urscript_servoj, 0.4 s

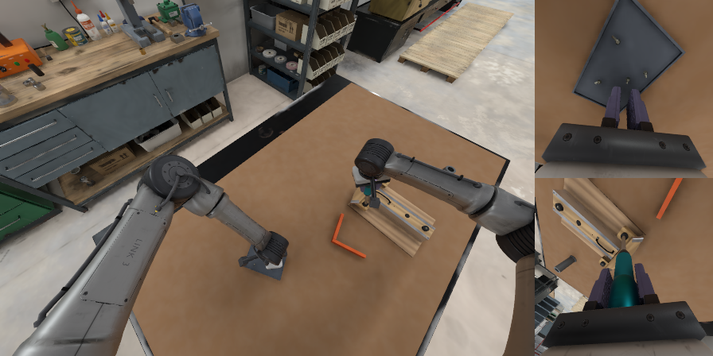R joints 76 52 -89 102 65 -100 50, 515 -347 221, 1 -38 -92, -1 92 -38, 34. L joints 83 0 -134 108 -115 52 -144, 311 -16 37, 0 0 -100, 99 11 0, 14. Torso joints 392. Base. Head 0 60. Camera 226 0 765, 50 0 -87, 0 -100 0
servoj([1.3299, 0.9119, -1.5490, 1.7850, 1.1412, -1.7416, 0.8717]) # right
rq_move(163) # right
servoj([1.4489, -0.0006, -2.3439, 1.8827, -2.0015, 0.8990, -2.5176]) # left
rq_move(217) # left
set_torso([0.392])
set_base([0.000, 0.000, 0.0000])
set_head([0.0013, 1.0458])

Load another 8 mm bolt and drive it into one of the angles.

servoj([1.3414, 0.8811, -1.5578, 1.7900, 1.1224, -1.7923, 0.8998]) # right
rq_move(255) # right
servoj([1.4484, -0.0011, -2.3436, 1.8810, -2.0012, 0.8983, -2.5187]) # left
set_base([0.000, 0.000, -0.0002])
